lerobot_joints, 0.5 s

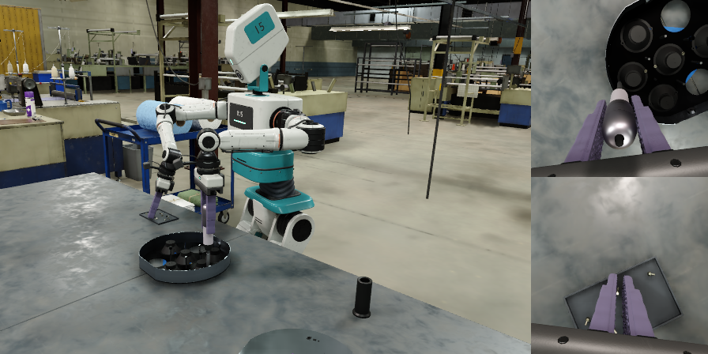R joints 87 26 -115 103 -121 69 -74, 486 -123 778, 33 -10 -94, -29 -96 0, 9. L joints 95 69 -95 89 -88 90 15, 472 437 926, 1 1 -100, -10 -100 -1, 36. Torso joints 353. Base. Camera 932 1531 1409, -49 -83 -27, -86 50 3
{"right_j1.pos": 86.6, "right_j2.pos": 25.9, "right_j3.pos": -115.3, "right_j4.pos": 103.3, "right_j5.pos": -121.2, "right_j6.pos": 68.9, "right_j7.pos": -74.5, "right_grip.pos": 7, "left_j1.pos": 94.6, "left_j2.pos": 68.6, "left_j3.pos": -94.7, "left_j4.pos": 88.6, "left_j5.pos": -88.2, "left_j6.pos": 89.6, "left_j7.pos": 14.7, "left_grip.pos": 28, "t1.pos": 352.7, "forward.pos": 0.0, "left.pos": 0.0, "turn_left.pos": 0.0}

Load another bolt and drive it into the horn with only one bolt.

{"right_j1.pos": 86.6, "right_j2.pos": 25.9, "right_j3.pos": -115.3, "right_j4.pos": 103.2, "right_j5.pos": -121.2, "right_j6.pos": 68.8, "right_j7.pos": -74.5, "right_grip.pos": 7, "left_j1.pos": 94.6, "left_j2.pos": 68.8, "left_j3.pos": -94.5, "left_j4.pos": 88.4, "left_j5.pos": -87.7, "left_j6.pos": 89.5, "left_j7.pos": 14.3, "left_grip.pos": 0, "t1.pos": 352.5, "forward.pos": -0.1, "left.pos": 0.1, "turn_left.pos": 0.0}
